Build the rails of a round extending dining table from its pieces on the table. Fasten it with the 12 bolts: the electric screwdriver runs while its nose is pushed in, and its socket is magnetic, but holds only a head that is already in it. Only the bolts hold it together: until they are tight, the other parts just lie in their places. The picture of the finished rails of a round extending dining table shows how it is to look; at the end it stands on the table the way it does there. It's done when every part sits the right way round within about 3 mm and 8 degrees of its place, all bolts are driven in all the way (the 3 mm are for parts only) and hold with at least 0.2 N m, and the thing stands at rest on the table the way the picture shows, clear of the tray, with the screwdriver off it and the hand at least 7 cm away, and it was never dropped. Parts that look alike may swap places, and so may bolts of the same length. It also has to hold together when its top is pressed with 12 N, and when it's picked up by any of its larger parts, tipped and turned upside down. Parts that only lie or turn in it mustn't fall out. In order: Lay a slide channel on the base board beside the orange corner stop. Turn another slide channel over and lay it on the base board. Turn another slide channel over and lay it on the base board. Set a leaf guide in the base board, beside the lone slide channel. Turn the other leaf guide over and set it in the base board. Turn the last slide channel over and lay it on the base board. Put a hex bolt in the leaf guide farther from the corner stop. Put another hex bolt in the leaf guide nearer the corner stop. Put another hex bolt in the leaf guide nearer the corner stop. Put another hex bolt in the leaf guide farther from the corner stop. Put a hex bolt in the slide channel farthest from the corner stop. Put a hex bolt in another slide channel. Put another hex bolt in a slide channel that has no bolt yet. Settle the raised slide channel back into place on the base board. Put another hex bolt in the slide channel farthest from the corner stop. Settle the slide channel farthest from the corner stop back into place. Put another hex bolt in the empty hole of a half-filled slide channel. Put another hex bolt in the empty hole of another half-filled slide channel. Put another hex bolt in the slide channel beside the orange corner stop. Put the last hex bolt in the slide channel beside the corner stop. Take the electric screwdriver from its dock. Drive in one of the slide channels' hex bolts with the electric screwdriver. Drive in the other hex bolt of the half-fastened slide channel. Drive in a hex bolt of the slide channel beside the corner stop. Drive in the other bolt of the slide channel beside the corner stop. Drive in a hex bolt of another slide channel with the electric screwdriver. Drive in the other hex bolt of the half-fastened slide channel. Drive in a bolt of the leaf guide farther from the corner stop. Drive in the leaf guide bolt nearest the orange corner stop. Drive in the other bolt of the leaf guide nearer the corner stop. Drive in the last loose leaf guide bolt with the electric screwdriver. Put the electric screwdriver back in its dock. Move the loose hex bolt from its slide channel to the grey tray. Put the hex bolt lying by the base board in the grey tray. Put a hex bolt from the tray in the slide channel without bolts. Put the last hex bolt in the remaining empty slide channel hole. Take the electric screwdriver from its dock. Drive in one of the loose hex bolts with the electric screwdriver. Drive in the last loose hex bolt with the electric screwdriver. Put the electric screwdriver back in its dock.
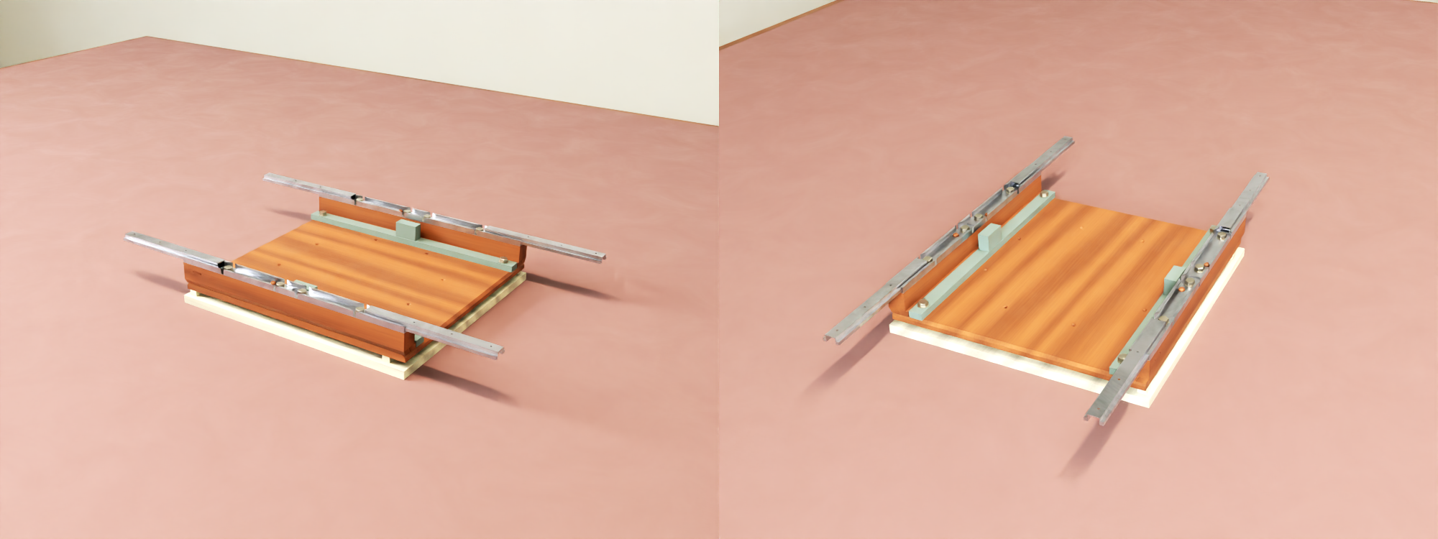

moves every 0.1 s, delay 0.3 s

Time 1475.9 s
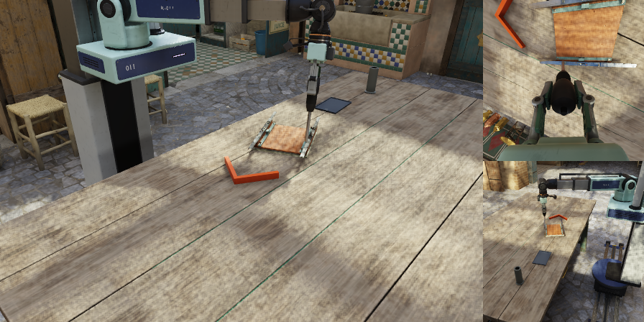C530 R553603537493598479532522592037e536549559

R492496485509500497500
R494496488507500498500
R496497492
R498498496502500499500
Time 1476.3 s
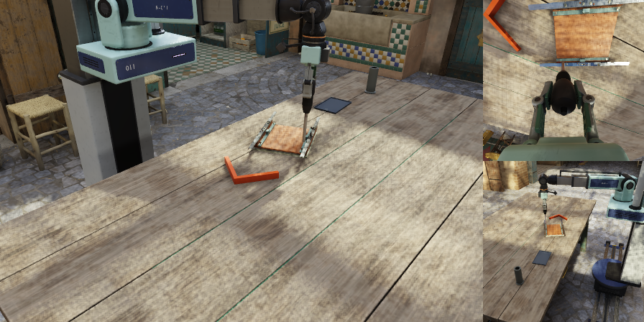C530 R549602530498600495533505594037e528546544

hold
hold
hold
R500499500501500500500
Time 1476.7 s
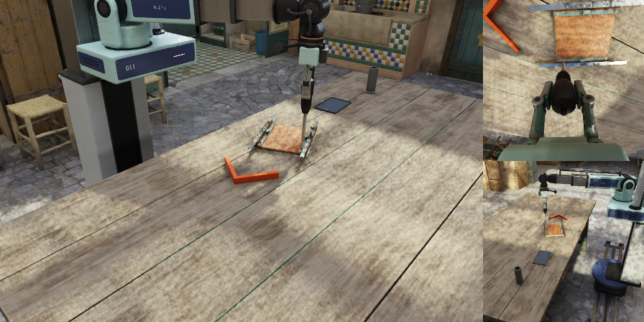C530 R548601527500600500533500595037e526545538

hold
hold
hold
hold
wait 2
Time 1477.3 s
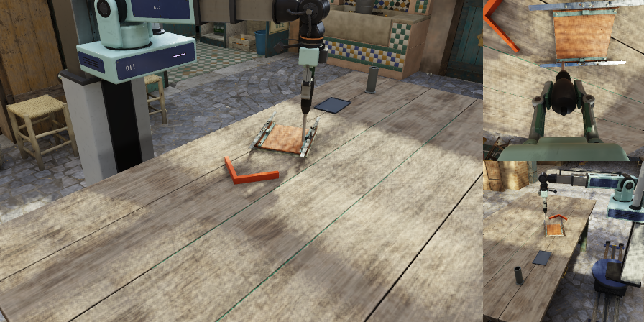C530 R548601527500600501533499595037e526545537

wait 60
R499500498
R498500492
R497502489
R497506489
R498509493
R500510497
R500508499
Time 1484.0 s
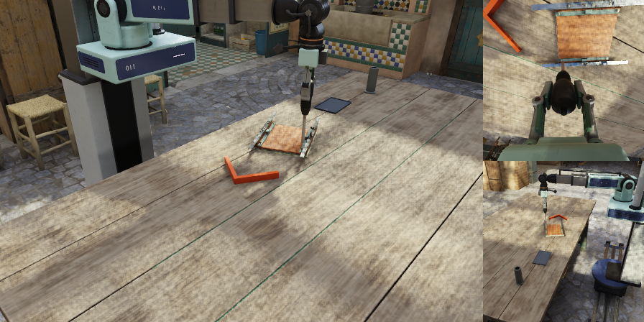C530 R547602525500600501533499595037e526545536

R500505500
hold
hold
hold
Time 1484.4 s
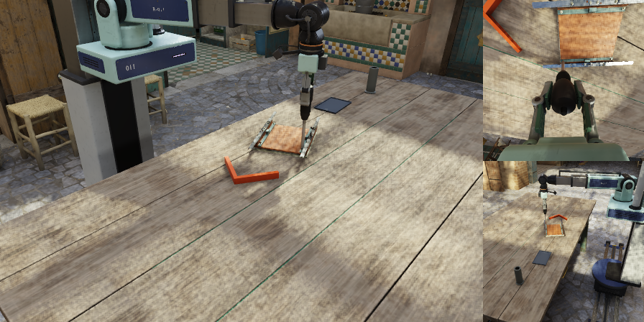C530 R547605523500600501533499595037e525548534

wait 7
R500500500
hold
R500501500
R500501500
hold
hold
